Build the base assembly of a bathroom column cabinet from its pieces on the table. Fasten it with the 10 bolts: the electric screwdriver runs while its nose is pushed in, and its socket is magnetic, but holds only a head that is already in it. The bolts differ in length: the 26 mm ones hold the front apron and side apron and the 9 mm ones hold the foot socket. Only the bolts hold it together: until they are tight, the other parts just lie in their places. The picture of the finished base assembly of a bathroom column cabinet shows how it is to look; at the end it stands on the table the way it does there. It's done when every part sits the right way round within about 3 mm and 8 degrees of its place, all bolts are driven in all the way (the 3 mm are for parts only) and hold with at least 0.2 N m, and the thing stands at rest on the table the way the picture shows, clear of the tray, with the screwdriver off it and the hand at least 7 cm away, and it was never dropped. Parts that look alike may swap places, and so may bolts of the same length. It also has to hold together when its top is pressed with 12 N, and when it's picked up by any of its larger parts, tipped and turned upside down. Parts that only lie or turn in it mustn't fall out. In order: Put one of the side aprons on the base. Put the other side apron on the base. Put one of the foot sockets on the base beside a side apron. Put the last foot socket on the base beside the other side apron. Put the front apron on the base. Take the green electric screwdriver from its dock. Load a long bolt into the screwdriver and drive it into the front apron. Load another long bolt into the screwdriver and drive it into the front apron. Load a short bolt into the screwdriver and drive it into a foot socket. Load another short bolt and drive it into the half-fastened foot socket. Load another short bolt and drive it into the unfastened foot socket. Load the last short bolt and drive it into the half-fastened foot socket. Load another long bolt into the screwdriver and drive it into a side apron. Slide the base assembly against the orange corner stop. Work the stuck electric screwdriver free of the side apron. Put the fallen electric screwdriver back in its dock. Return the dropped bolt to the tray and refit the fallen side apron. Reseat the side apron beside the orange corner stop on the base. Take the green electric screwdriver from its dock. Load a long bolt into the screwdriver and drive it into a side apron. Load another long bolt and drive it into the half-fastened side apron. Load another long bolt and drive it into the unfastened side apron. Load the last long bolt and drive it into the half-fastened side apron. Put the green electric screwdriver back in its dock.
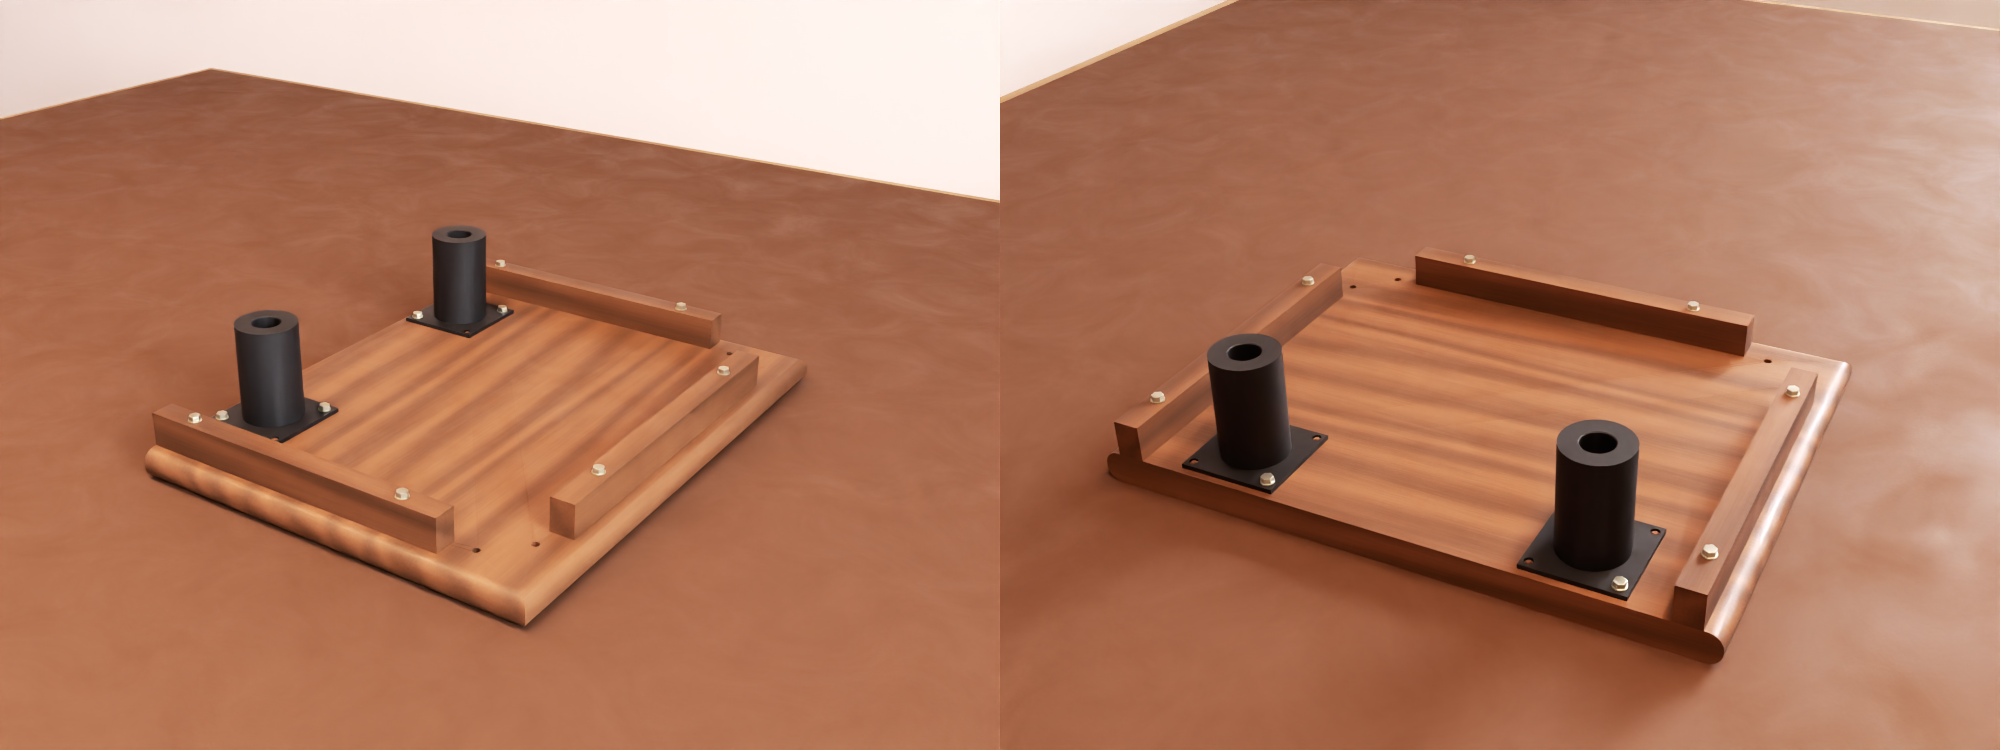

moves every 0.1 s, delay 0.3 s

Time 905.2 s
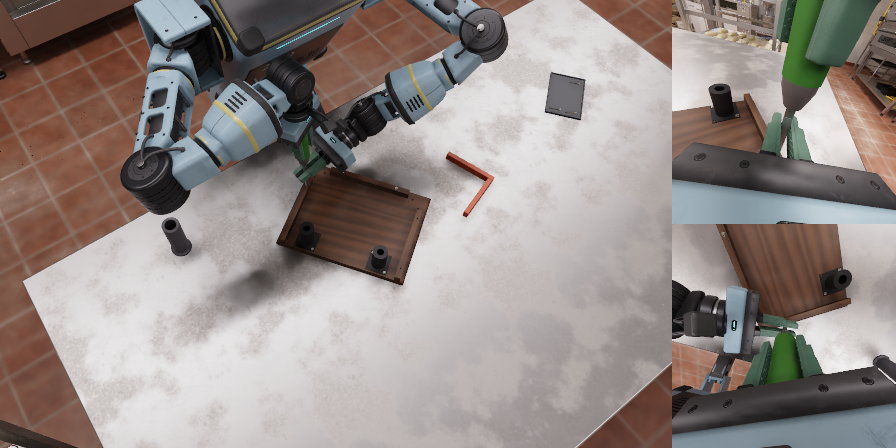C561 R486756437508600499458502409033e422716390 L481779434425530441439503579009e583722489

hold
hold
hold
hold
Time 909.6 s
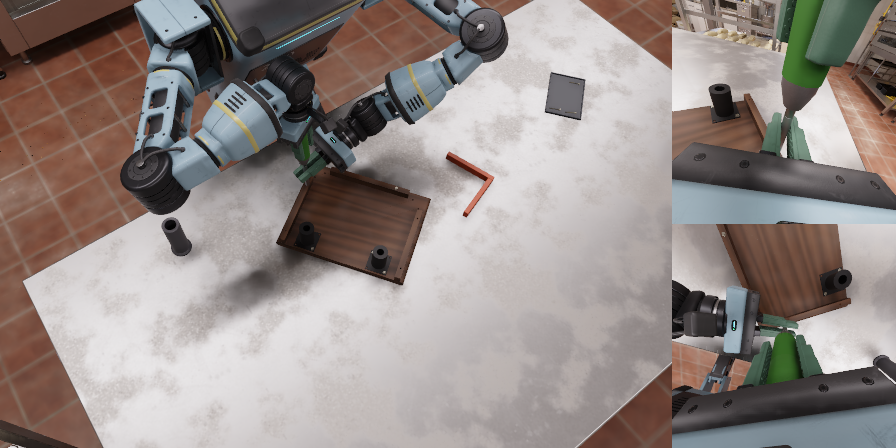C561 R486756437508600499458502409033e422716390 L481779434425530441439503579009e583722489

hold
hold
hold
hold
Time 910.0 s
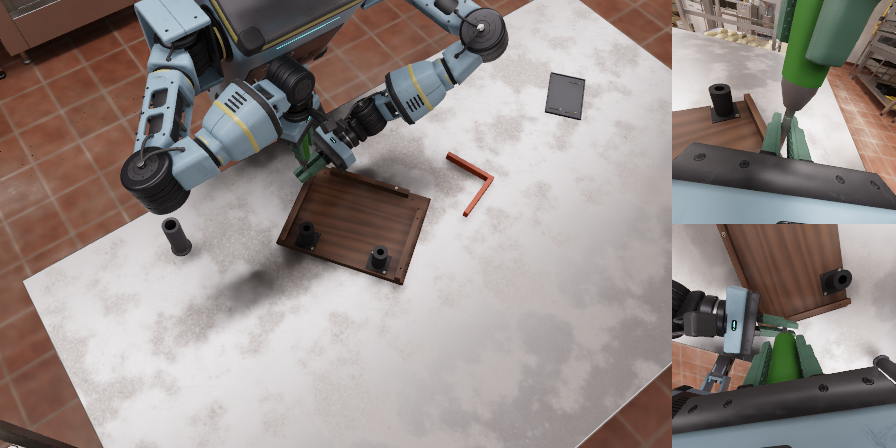C561 R486756437508600499458502409033e422716390 L481779434425530441439503579009e583722489

hold
hold
hold
hold
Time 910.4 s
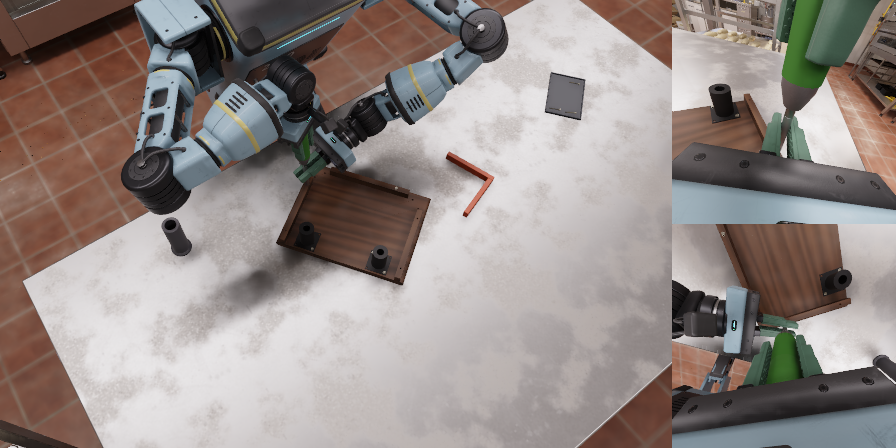C561 R486756437508600499458502409033e422716390 L481779434425530441439503579009e584723489

hold
hold
hold
hold
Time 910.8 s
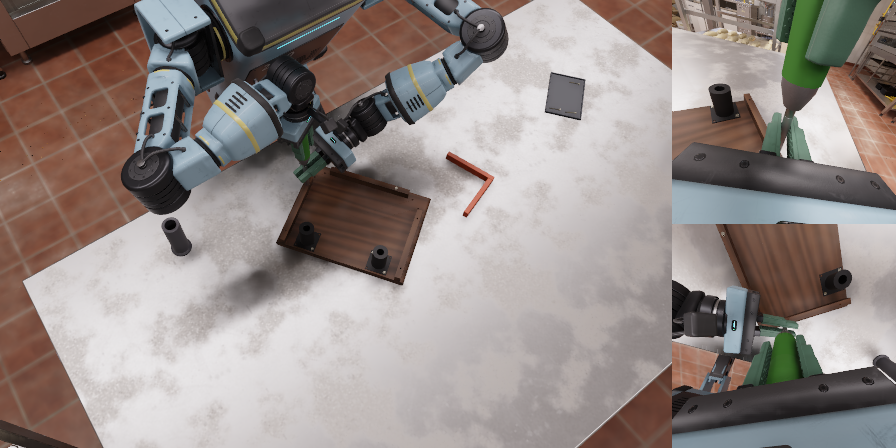C561 R486756437508600499458502409033e422716390 L481779434425530441439503579009e584723489

hold
hold
hold
hold
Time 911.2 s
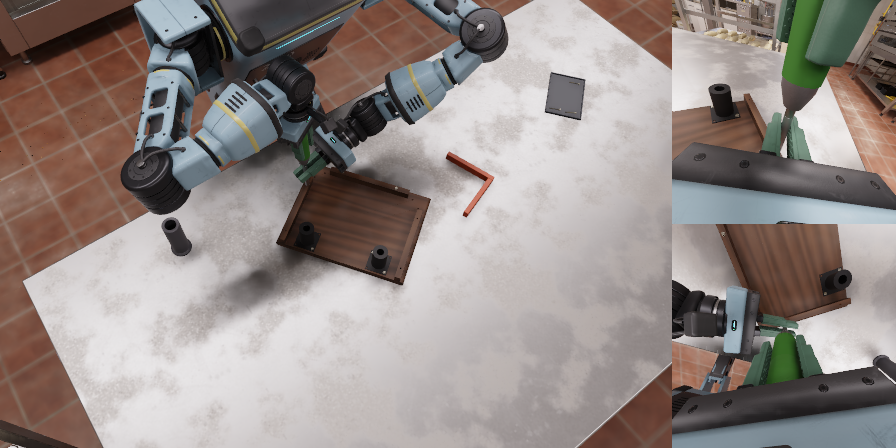C561 R486756437508600499458502409033e422716390 L481779434425530441439503579009e583722489

hold
hold
hold
hold
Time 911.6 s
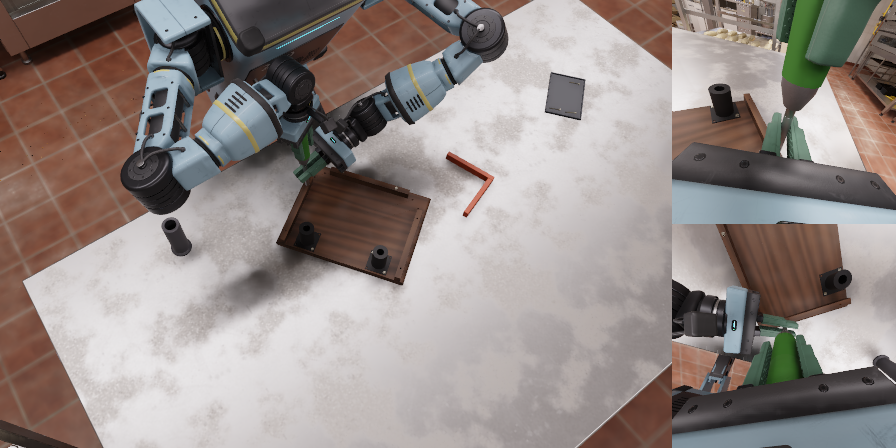C561 R486756437508600499458502409033e422716390 L481779434425530441439503579009e583722489

hold
hold
hold
hold
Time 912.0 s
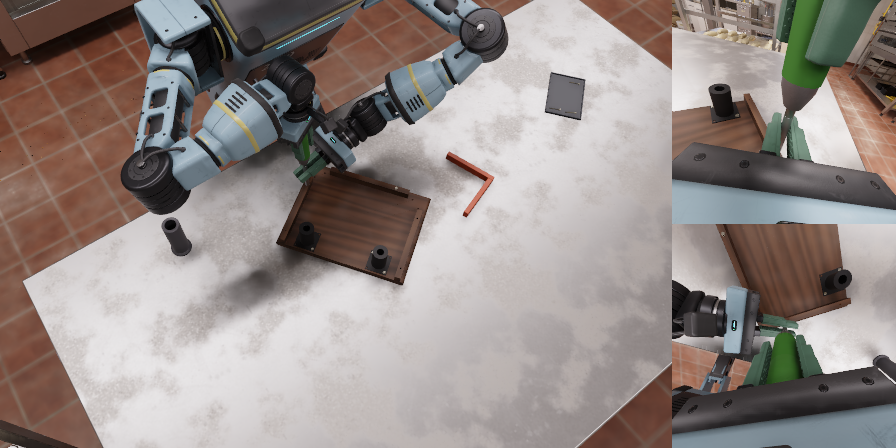C561 R486756437508600499458502409033e422716390 L481779434425530441439503579009e583722489

hold
R501499500
R501497500 L500499500
R501496500 L500497500
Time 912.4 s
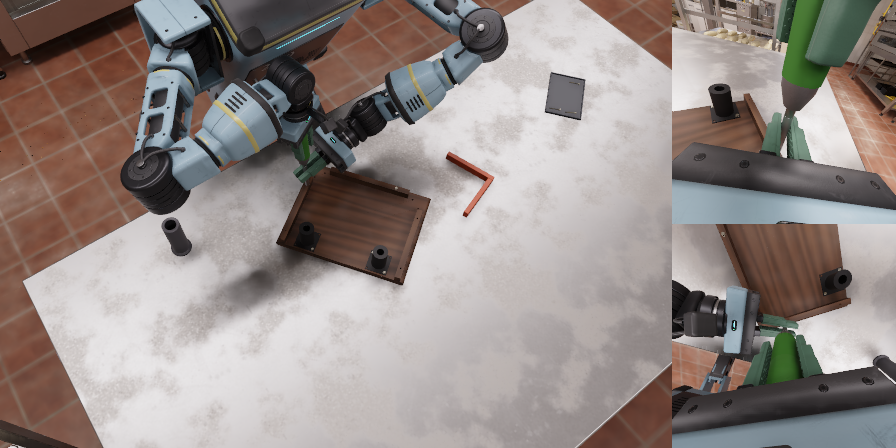C561 R486756437508600499458502409033e422716390 L481779434425530441439503579009e583722489

R501495500 L500496500
R501495500 L500496499
R501495500 L499496500
R500496500 L499496500
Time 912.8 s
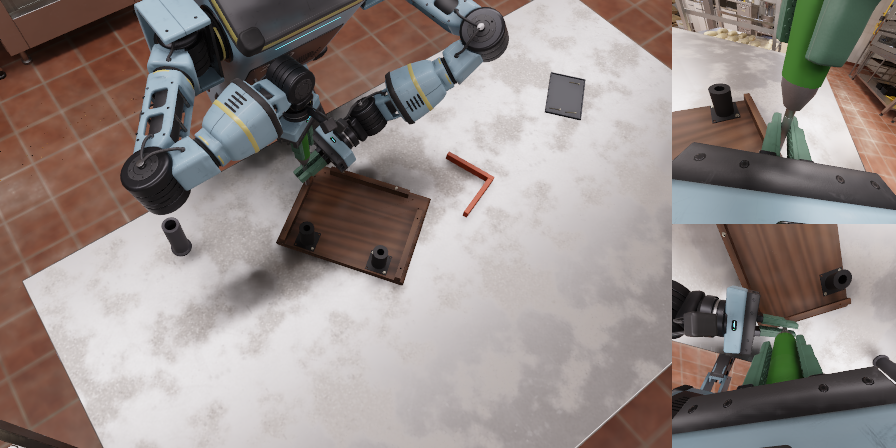C561 R486756436508600499458503409033e422716390 L481778434425530441439503579009e583721489

R500497500
hold
L500499500
hold
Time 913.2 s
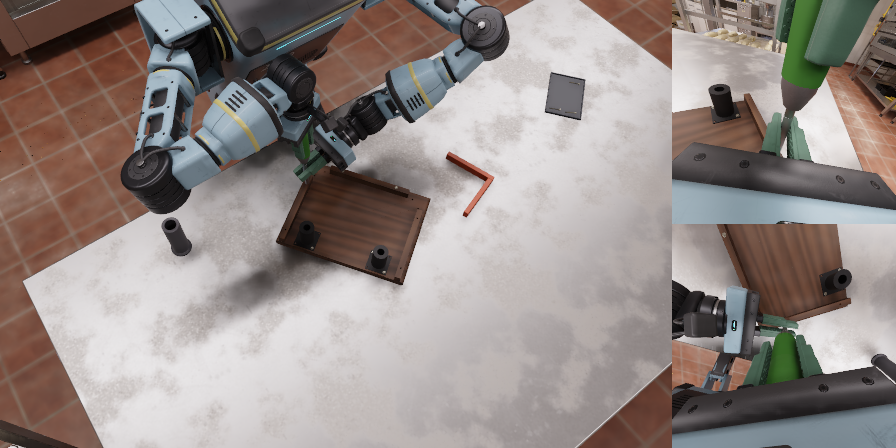C561 R486755436507600499458503409033e422715390 L481777434425530441439503579009e583721489

hold
hold
hold
hold
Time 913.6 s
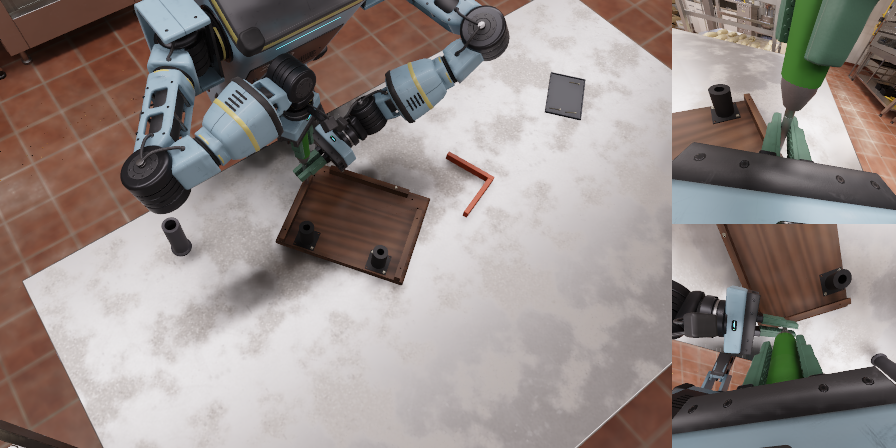C561 R486755436507600499458503409033e422715390 L481777434425530441439503579009e583721489

hold
hold
hold
hold
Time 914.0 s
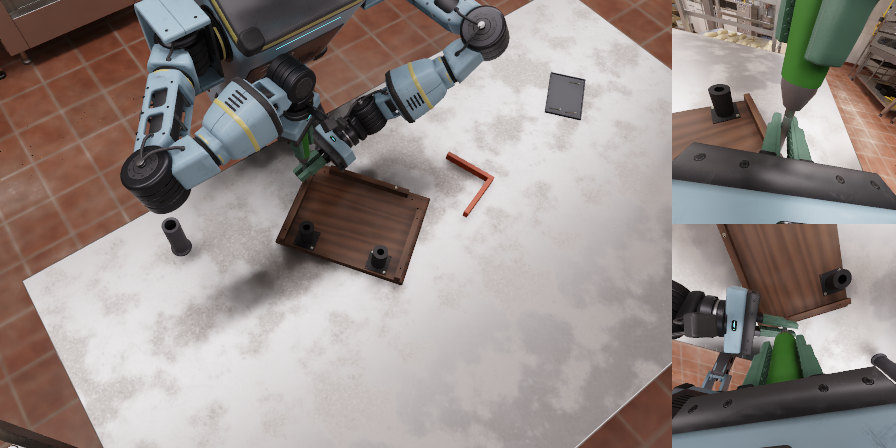C561 R486755436507600499458503409033e422715390 L481777434425530441439503579009e583721489

hold
hold
hold
hold
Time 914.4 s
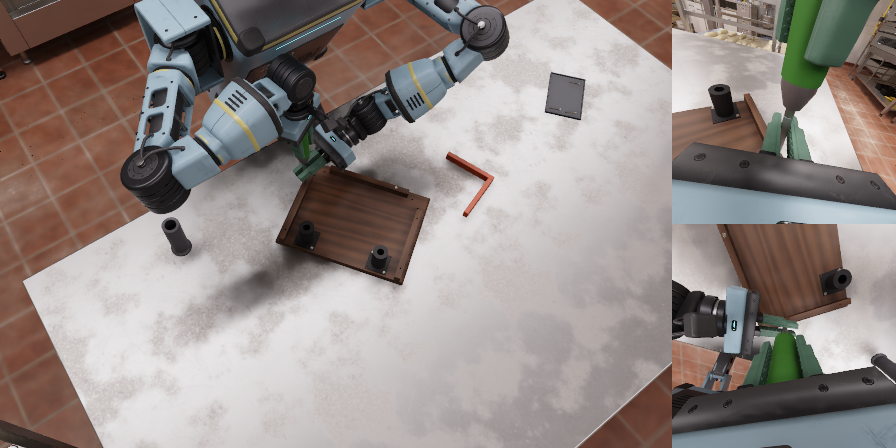C561 R486755436507600499458503409033e422715390 L481777434425530441439503579009e583721489

hold
hold
hold
hold
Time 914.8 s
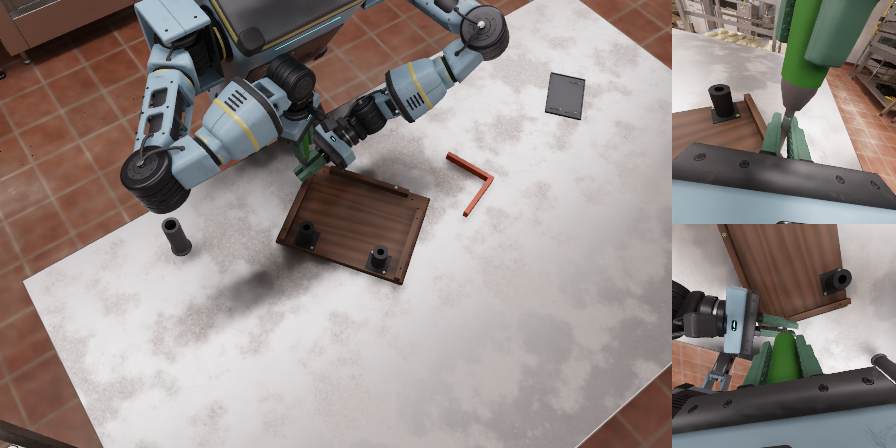C561 R486755436507600499458503409033e422715390 L481777434425530441439503579009e583720489

hold
hold
hold
hold
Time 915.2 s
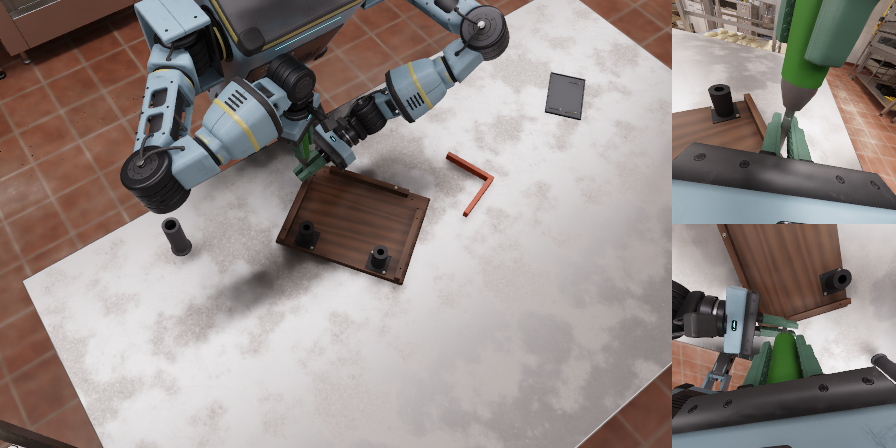C561 R486755436507600499458503409033e422715390 L480777434425530441439503579009e583721489

hold
hold
hold
hold
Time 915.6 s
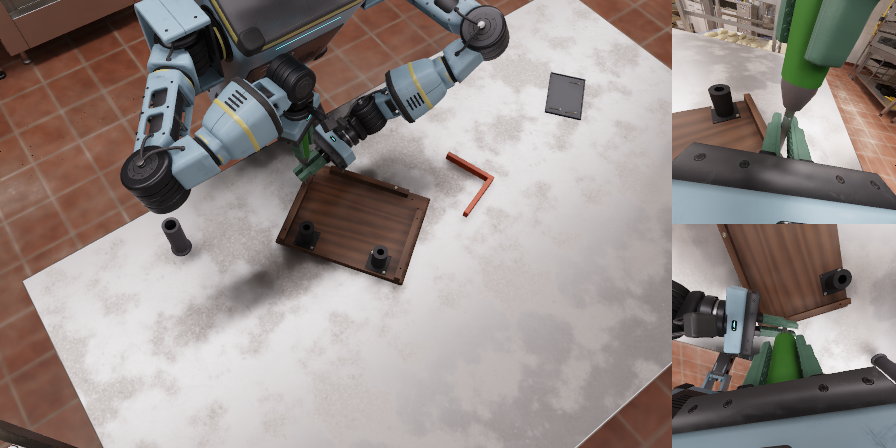C561 R486755436507600499458503409033e422715390 L481777434425530441439503579009e583721489

hold
hold
hold
hold
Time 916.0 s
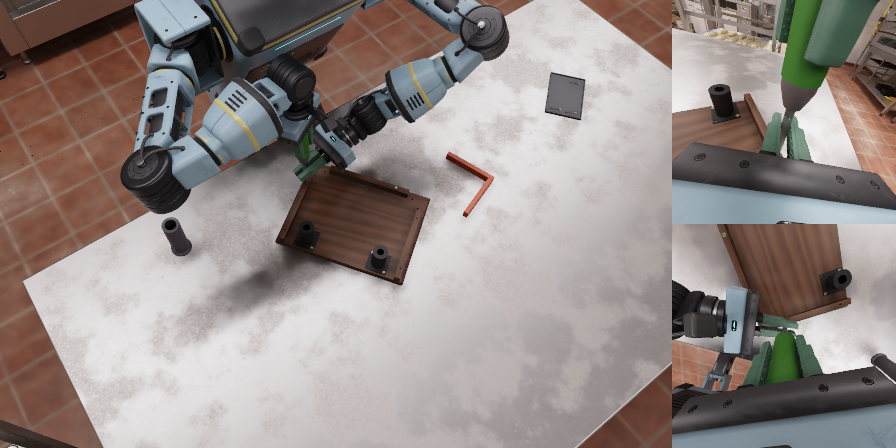C561 R486755436507600499458502409033e422715390 L480777434425530441439503579009e583721489

hold
hold
hold
hold
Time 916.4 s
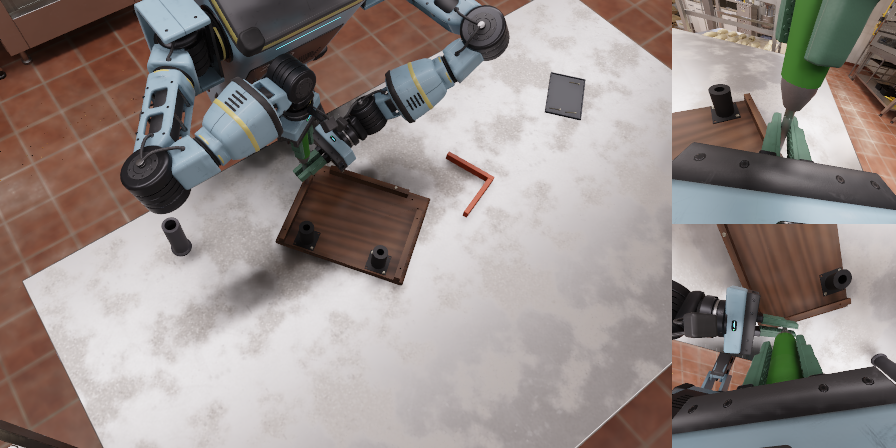C561 R486755436507600499458503409033e422715390 L481777434425530441439503579009e583721489

hold
hold
hold
hold
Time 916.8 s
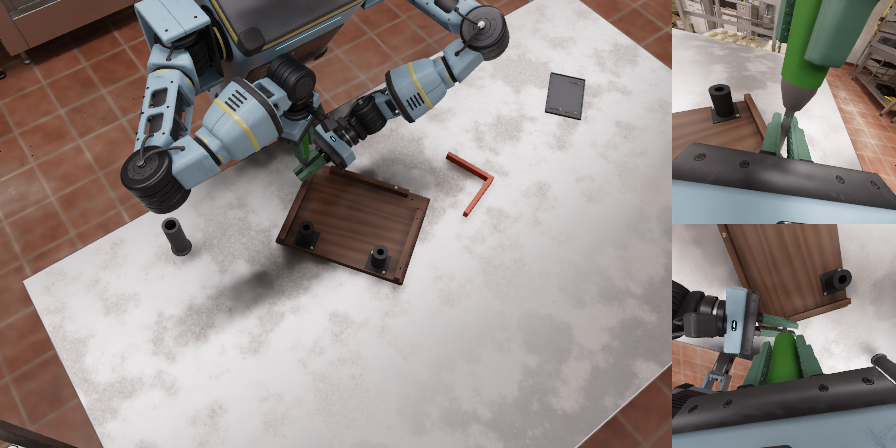C561 R486755436507600499458502409033e422715390 L480777434425530441439503579009e583721489

hold
hold
hold
hold
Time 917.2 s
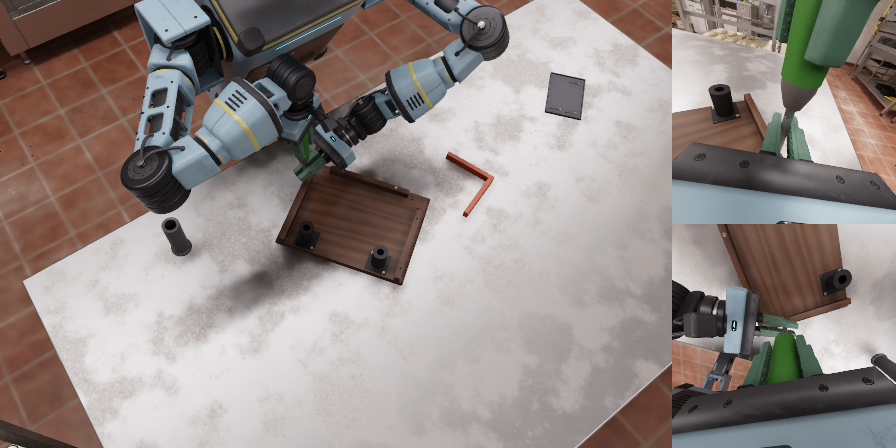C561 R486755436507600499458503409033e422715390 L480777434425530441439503579009e583721489

hold
hold
hold
hold
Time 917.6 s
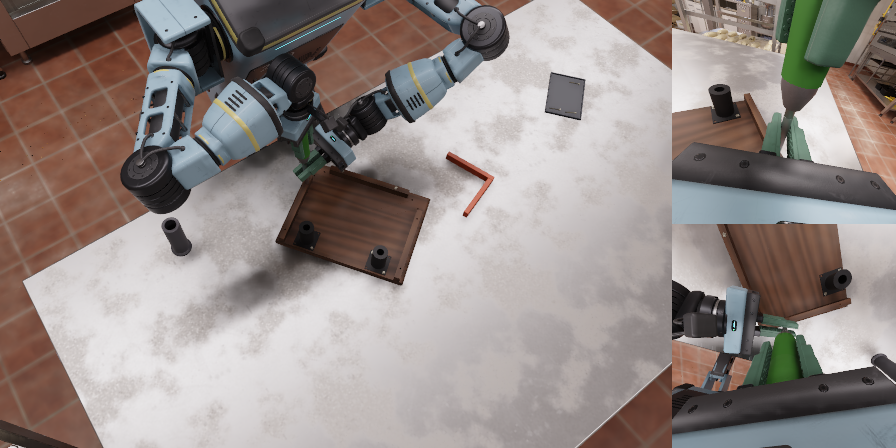C561 R486755436507600499458503409033e422716390 L481777434425530441439503579009e583720489

hold
hold
hold
hold
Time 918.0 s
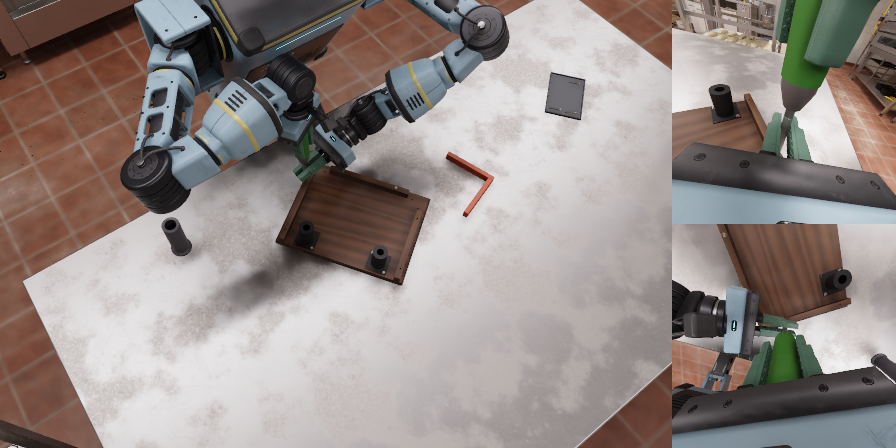C561 R486755436507600499458503409033e422715390 L481777434425530441439503579009e583721489

hold
hold
hold
hold
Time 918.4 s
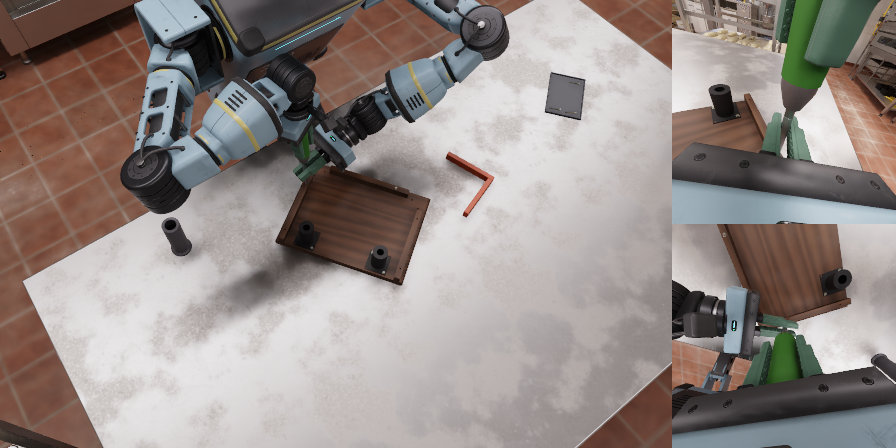C561 R486755436507600499458503409033e422715390 L480777434425530441439503579009e583721489

hold
hold
R501499500 L500501500
R501501500 L500502500
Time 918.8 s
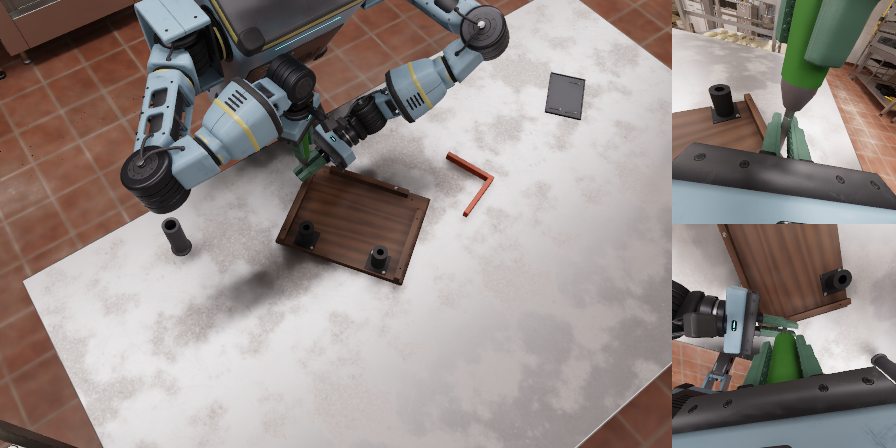C561 R486755436507600499458503409033e422716390 L481777434425530441439503579009e583720489

R501501500 L500503500
R501501500 L500502500
R501501500 L500502499
hold
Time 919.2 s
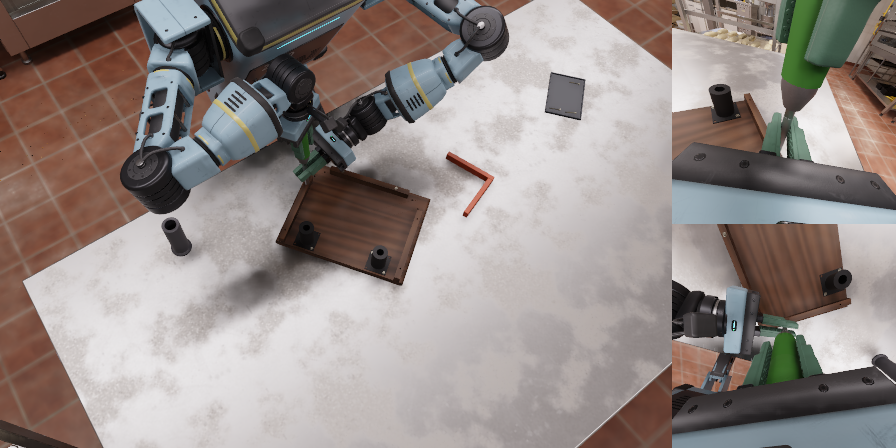C561 R486755436508600499458503409033e422716390 L480778434425530441439503579009e583721489

hold
hold
hold
R501499500
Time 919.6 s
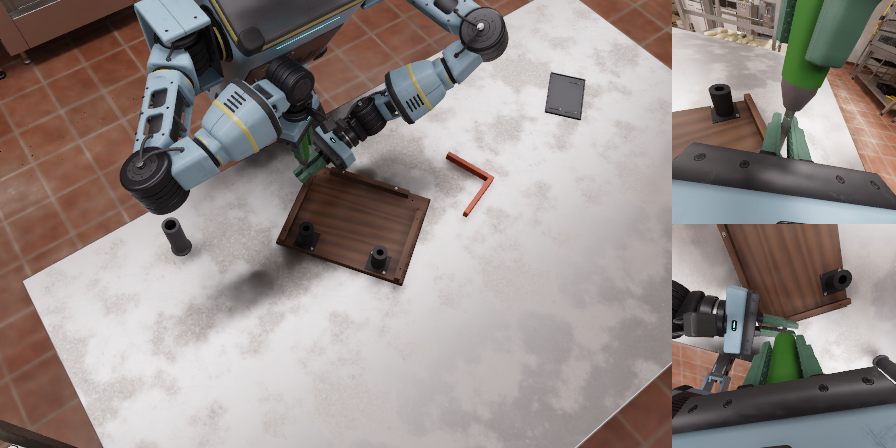C561 R486756436508600499458502409033e422716390 L480779434425530441439503579009e583722489

hold
hold
hold
hold
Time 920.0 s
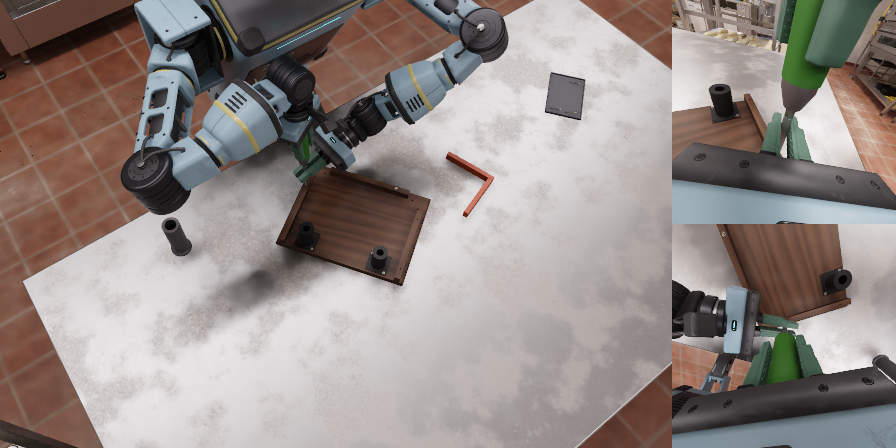C561 R486756436508600499458502409033e422716390 L481779434425530441439503579009e583722489

L500500500
hold
hold
hold
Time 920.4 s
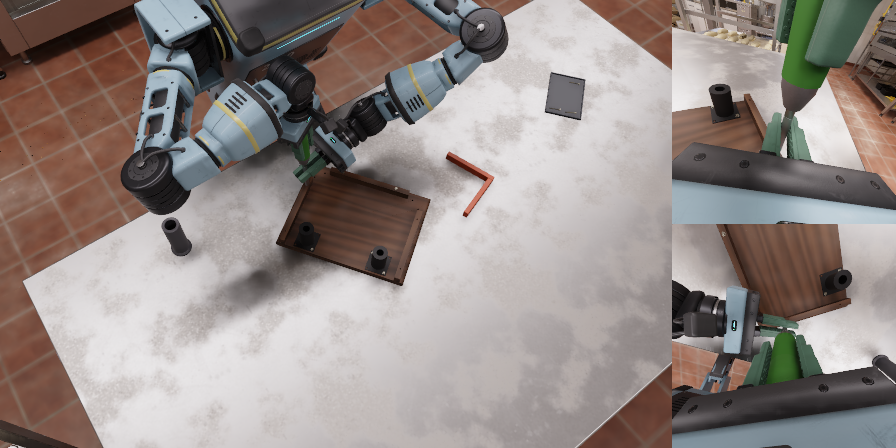C561 R486756436508600499458502409033e422716390 L481779434425530441439503579009e583722489

hold
hold
hold
hold
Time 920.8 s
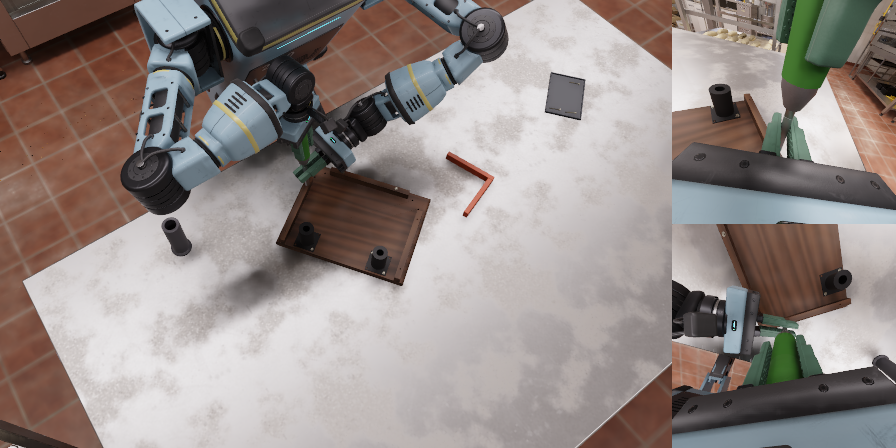C561 R486756436508600499458502409033e422716390 L481779434425530441439503579009e583722489

hold
hold
hold
hold
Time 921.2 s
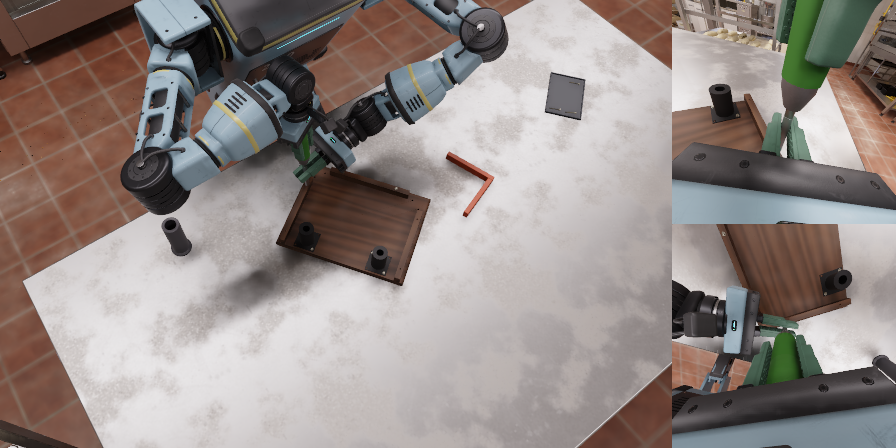C561 R486756436508600499458502409033e422716390 L481779434425530441439503579009e583722489

hold
hold
hold
hold
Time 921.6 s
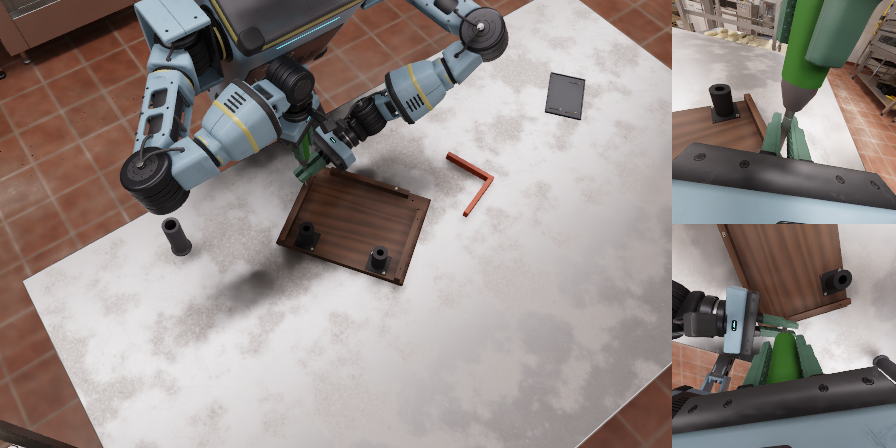C561 R486756436508600499458502409033e422716390 L481779434425530441439503579009e583722489

L500500500
L500501500
hold
L500502500
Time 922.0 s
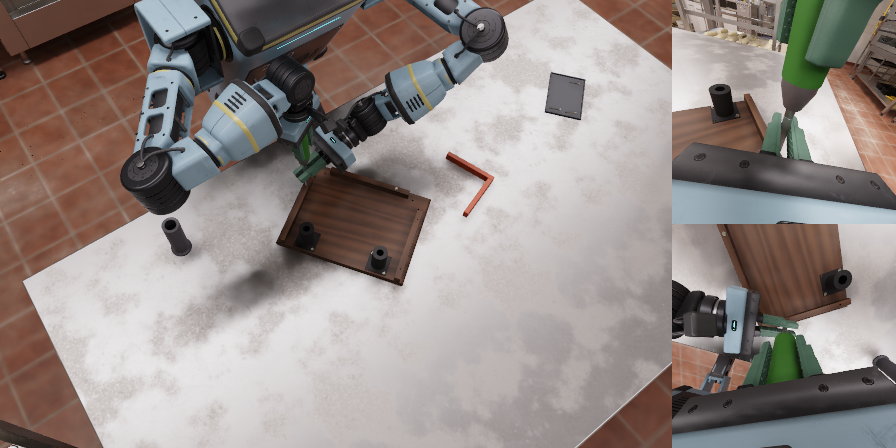C561 R486756436508600499458502409033e422716390 L481779434425530441439503579009e583722489

hold
hold
hold
hold
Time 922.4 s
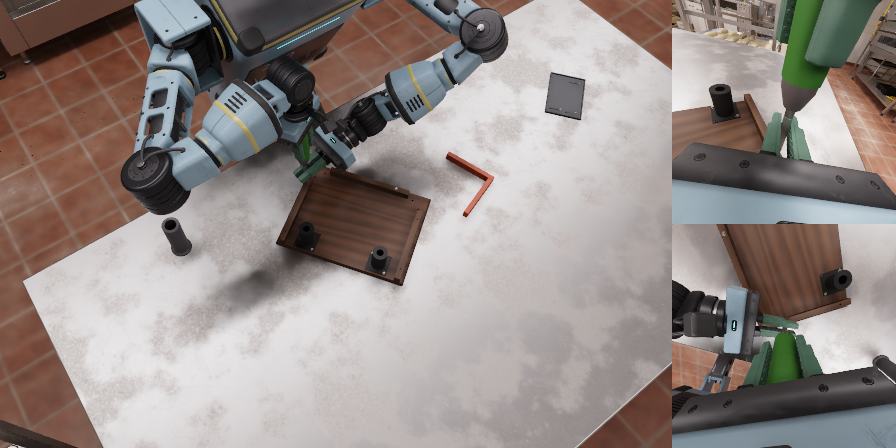C561 R486756436508600499458502409033e422716390 L481779434425530441439503579009e583722489

hold
hold
hold
hold
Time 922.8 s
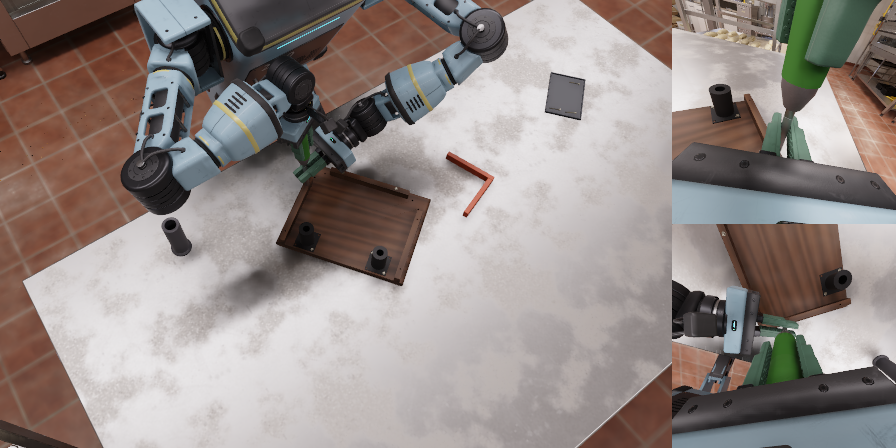C561 R486756436508600499458502409033e422716390 L481779434425530441439503579009e583723489

hold
hold
hold
hold
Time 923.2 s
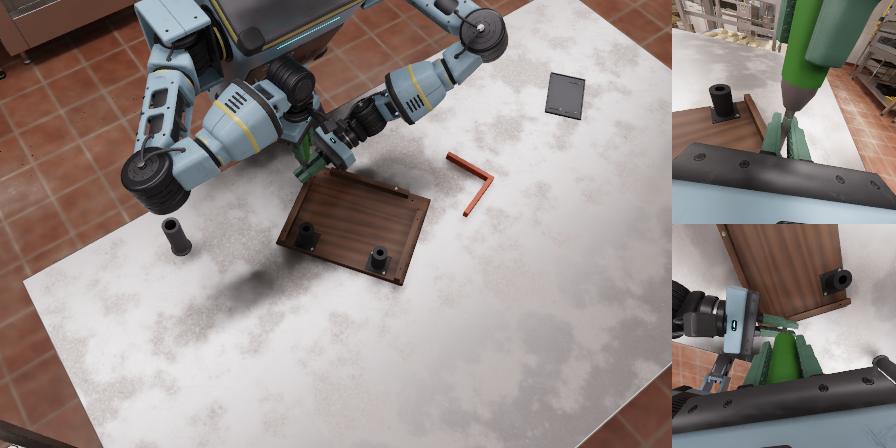C561 R486756436508600499458502409033e422717390 L481779434425530441439503579009e583723489

hold
hold
hold
hold
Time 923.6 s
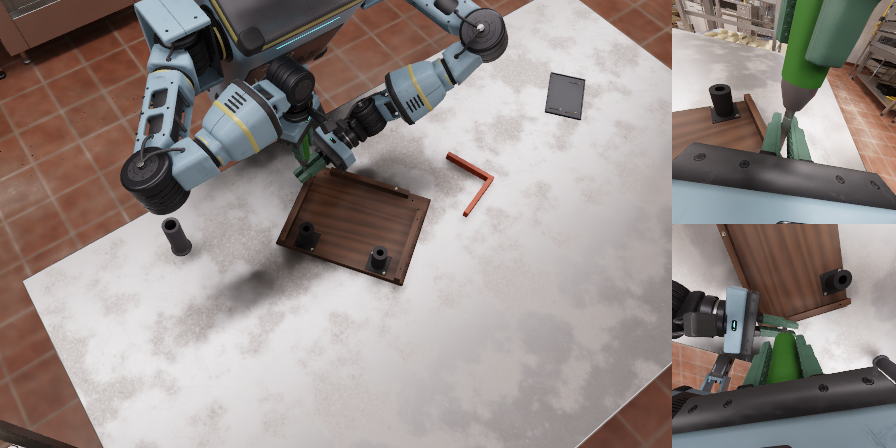C561 R486756436508600499458502409033e422717390 L481779434425530441439503579009e583723489

hold
hold
hold
L500503500
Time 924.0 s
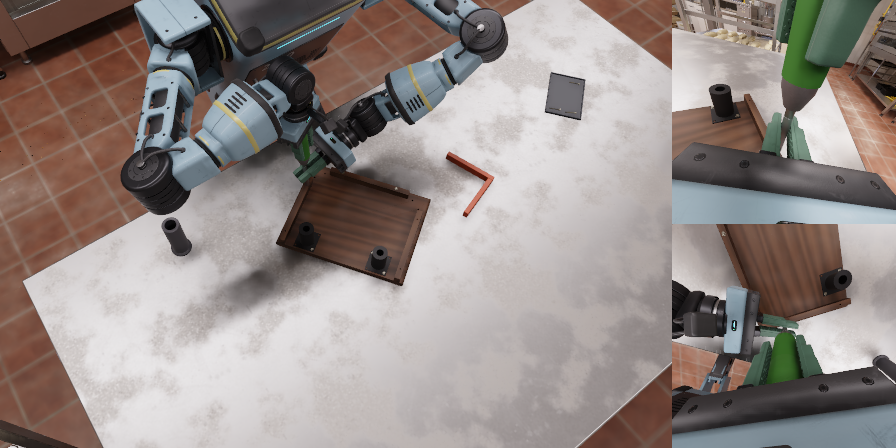C561 R486756436508600499458502409033e422717390 L481779434425530441439503579009e583723489

L501504500
L501505500
hold
hold
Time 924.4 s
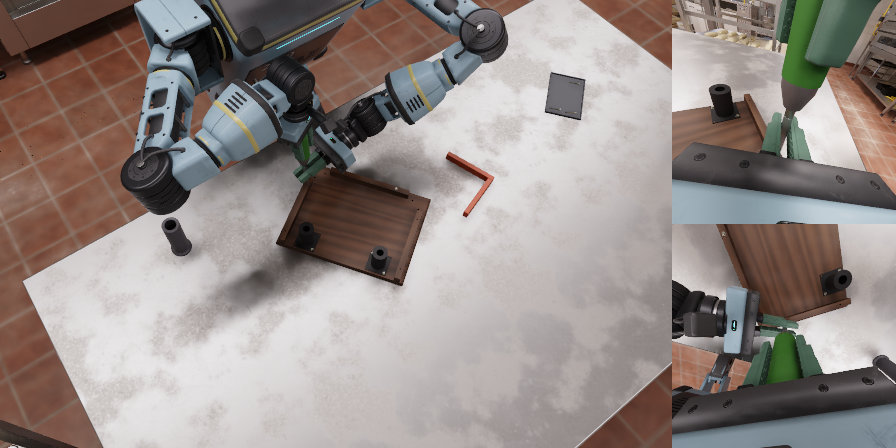C561 R486756436508600499458502409033e422717390 L481779434425530441439503579009e584723489

hold
hold
L501505500500500499500
hold
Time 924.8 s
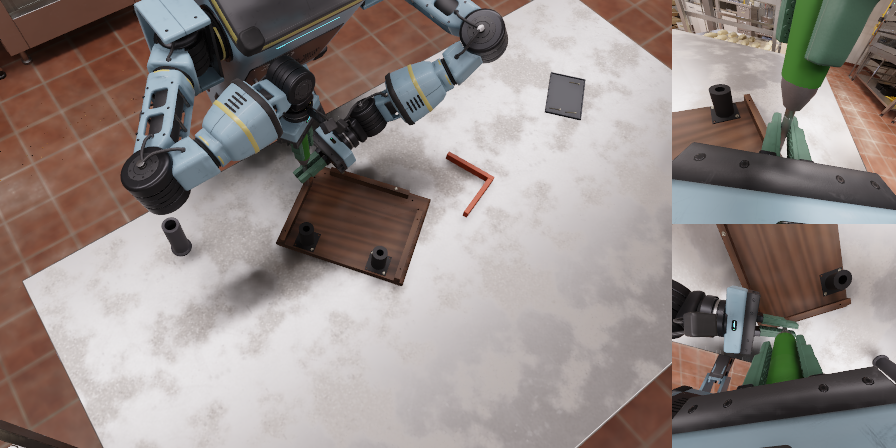C561 R486756436508600499458502409033e422717390 L481779434425529441439503579009e584723489

hold
hold
hold
hold
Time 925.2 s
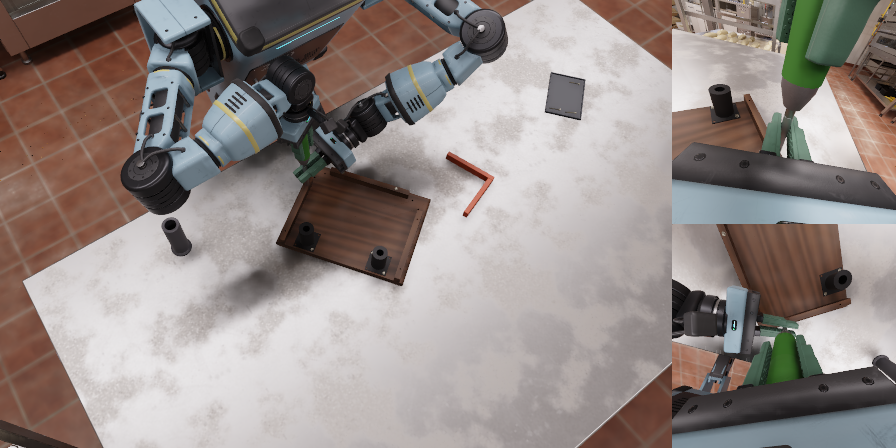C561 R486756436508600499458502409033e422717390 L480779434425529441439503580009e584723490

hold
hold
hold
hold
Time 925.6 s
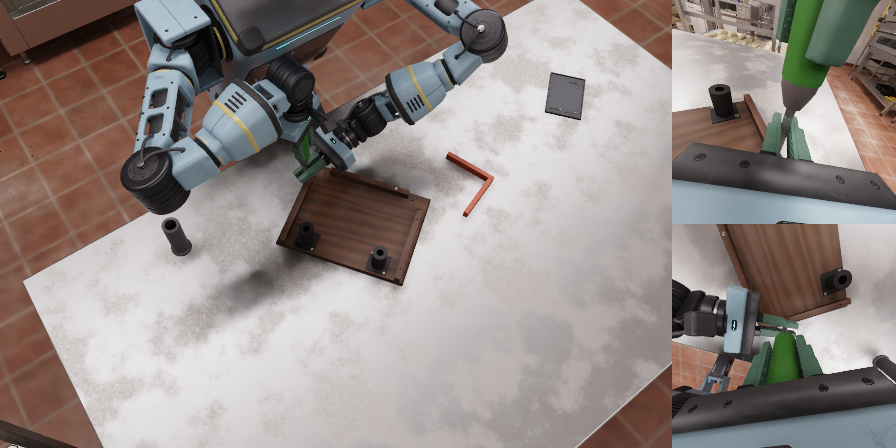C561 R486756436508600499458502409033e422717390 L480779434425529441439503580009e584723490

hold
hold
hold
hold
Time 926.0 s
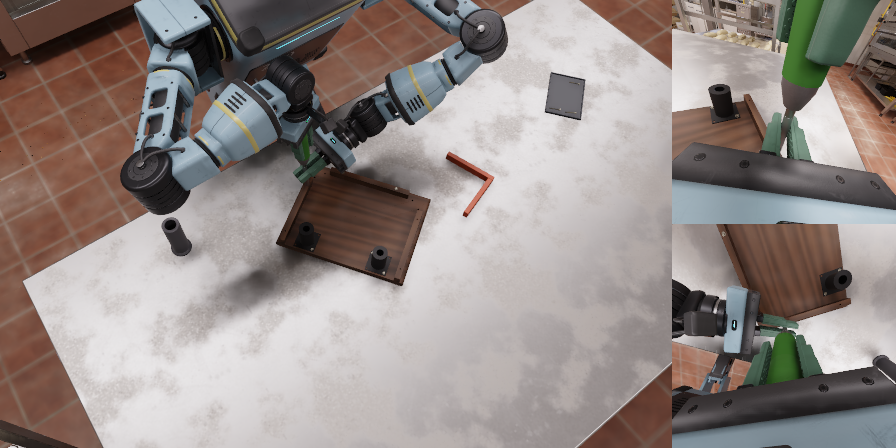C561 R486756436508600499458502409033e422717390 L480779434425529441439503580009e584723490

L501505501
L501506501
L501507501
L501508501
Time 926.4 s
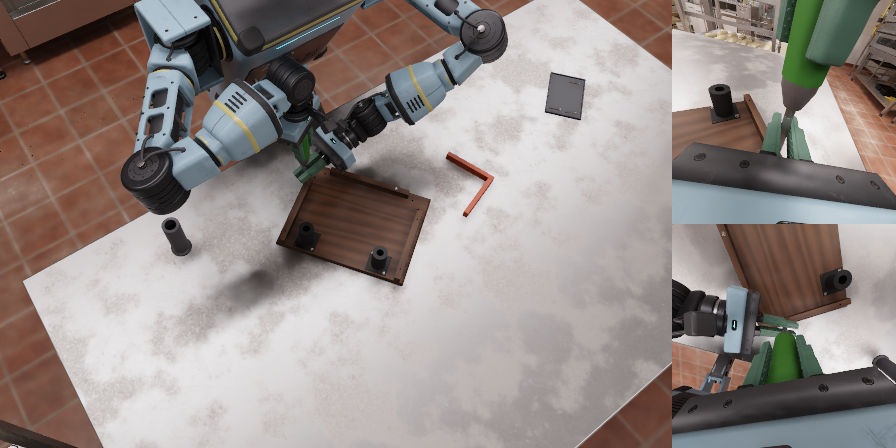C561 R486756436508600499458502409033e422717390 L481779434425529441439503579009e584723490

hold
hold
hold
hold
